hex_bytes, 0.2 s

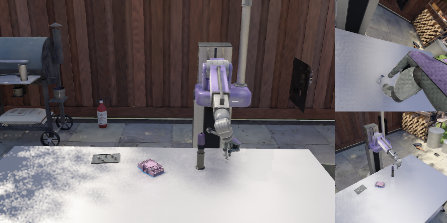R 321 834 1573, -4 100 -4, 66 5 75, 4, tips 15 31 122, 16 64 123, 6 36 87, -8 32 78, -18 32 71. Base. Camera 877, 0 35 94, 100 0 0

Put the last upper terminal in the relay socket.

85580B87B7FD7DE855F47800800800800800800800800800800800800800800800800800800
